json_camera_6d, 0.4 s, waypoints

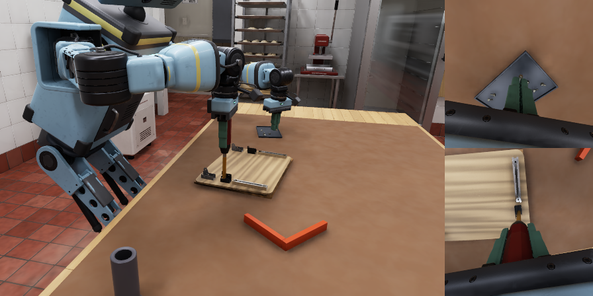R 6 -19 891, -2 94 34, -23 33 -92, 30. L 216 -87 1374, -6 91 41, -84 17 -51, 2. Base. Camera 426, 2 -94 -35
{"right": {"position": [0.006, -0.019, 0.891], "rotation": [0.973, 0.093, -0.211, -0.230, 0.331, -0.915], "gripper": 0.030}, "left": {"position": [0.216, -0.087, 1.374], "rotation": [0.532, 0.374, -0.760, -0.845, 0.173, -0.507], "gripper": 0.002}, "base": [0.000, 0.000, 0.000]}

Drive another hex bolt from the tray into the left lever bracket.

{"right": {"position": [0.007, -0.014, 0.892], "rotation": [0.973, 0.092, -0.211, -0.230, 0.333, -0.914], "gripper": 0.000}, "left": {"position": [0.186, -0.093, 1.314], "rotation": [0.469, 0.257, -0.845, -0.883, 0.110, -0.457], "gripper": 0.000}, "base": [0.000, 0.000, 0.000]}
